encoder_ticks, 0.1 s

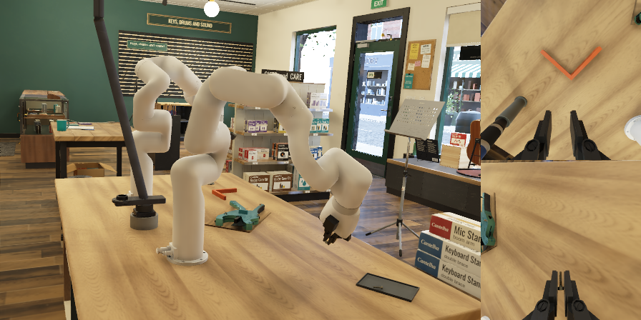R joints -56 15 17 125 33 60 -84, 451 -509 855, 16 55 -82, 44 -78 -44, 9. L joints -80 -30 59 135 28 64 98, 431 431 963, 0 0 -100, -69 -72 0, 26. Camera -349 -1552 1293, 42 89 -17, 91 -41 6
1414,2222,2244,3471,2424,2727,1090,9,1135,1707,2715,3586,2370,2780,3158,26

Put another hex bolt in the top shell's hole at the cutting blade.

1467,2171,2252,3526,2406,2730,1276,7,1135,1707,2715,3586,2369,2780,3158,26
